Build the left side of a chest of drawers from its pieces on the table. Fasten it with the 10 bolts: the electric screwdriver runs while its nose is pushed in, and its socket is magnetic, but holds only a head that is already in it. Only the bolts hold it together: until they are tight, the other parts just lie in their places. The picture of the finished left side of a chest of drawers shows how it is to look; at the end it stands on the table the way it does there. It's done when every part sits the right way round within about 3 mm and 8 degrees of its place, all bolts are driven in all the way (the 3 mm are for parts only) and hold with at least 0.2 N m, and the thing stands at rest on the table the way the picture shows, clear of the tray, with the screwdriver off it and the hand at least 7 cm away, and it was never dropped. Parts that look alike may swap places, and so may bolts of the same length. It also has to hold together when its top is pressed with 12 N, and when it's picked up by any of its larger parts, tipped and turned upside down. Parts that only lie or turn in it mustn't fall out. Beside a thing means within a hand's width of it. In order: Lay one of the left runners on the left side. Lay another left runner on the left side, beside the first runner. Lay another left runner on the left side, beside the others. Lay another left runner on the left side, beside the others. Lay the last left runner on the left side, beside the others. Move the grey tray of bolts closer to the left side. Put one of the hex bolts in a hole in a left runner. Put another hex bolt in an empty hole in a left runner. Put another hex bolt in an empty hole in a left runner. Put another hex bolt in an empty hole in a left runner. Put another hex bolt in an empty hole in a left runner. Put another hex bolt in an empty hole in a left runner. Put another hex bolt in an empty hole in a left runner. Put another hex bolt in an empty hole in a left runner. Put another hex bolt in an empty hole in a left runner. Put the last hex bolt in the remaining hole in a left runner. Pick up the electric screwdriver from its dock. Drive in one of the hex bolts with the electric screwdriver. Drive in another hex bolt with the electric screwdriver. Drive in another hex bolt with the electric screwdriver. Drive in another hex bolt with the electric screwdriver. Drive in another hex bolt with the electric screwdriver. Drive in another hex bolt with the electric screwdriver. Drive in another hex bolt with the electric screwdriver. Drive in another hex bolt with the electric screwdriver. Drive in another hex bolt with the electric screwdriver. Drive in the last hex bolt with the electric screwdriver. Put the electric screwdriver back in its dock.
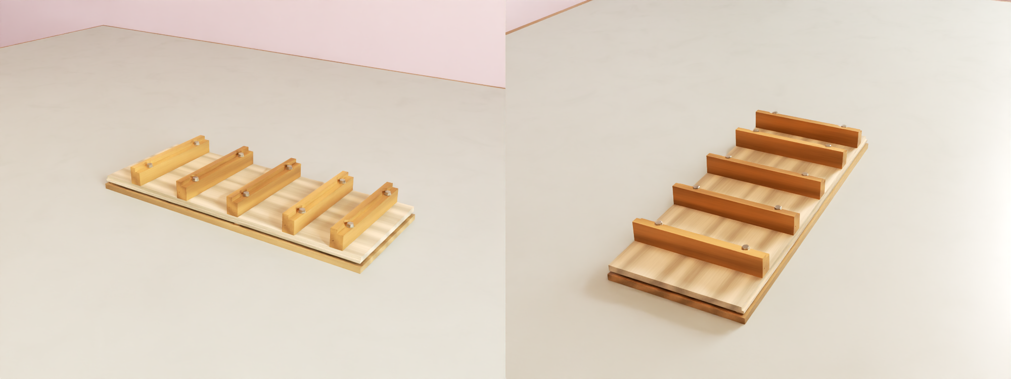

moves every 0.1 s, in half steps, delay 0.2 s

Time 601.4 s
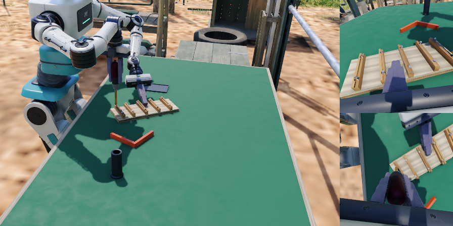C527 R448661640501600500597499477033e430605568 L483693652532546417406501465000e457628775

R501506498
hold
hold
hold
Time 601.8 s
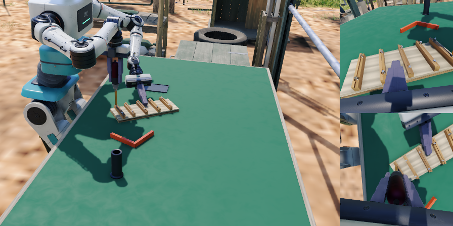C527 R448661640501600501597499477033e430605567 L483693652532546417406501465000e457628775

hold
hold
R501506498
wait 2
R499506497
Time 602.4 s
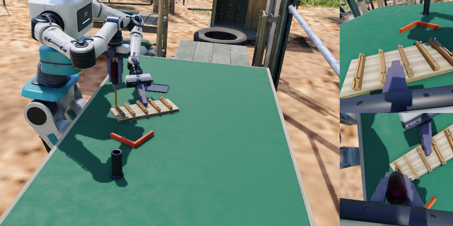C527 R448661640501600501597499477033e430605567 L483693652532546417406501465000e457628775

hold
hold
hold
hold
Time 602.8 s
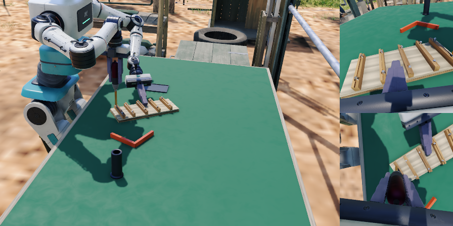C527 R448661640501600501597499477033e430605567 L483693652532546417406501465000e457628775

hold
R501508498
hold
R499506497
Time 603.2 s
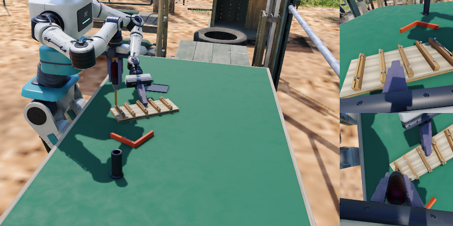C527 R448661640501600501597499477033e430605567 L483693652532546417406501465000e457628775

hold
hold
hold
Re501568513
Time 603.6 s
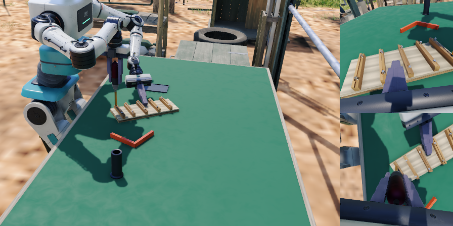C527 R448661640501600501597499477033e430605567 L483693652532546417406501465000e457628775

hold
hold
R500504500
R500506500
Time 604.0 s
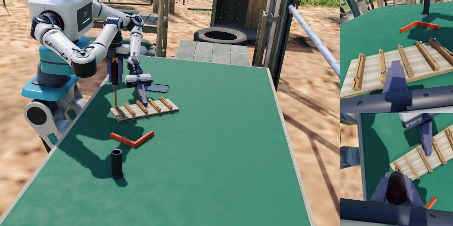C527 R448661640501600501597499477033e430613569 L483693652531546417406500465000e457628775

hold
hold
R499504497
R499506497
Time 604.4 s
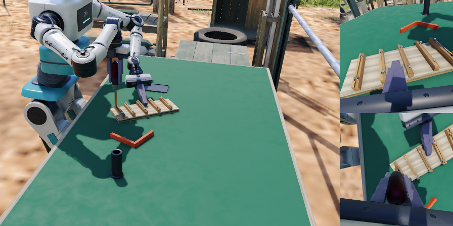C527 R448661640501600500597499477033e430613569 L483693652532546417406501465000e457628774

hold
hold
R502504497
hold
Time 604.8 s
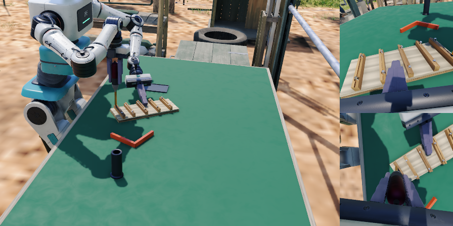C527 R448661640501600501597499477033e430613569 L483693652532546417406501465000e457628774

hold
R501506498
R503506499
hold
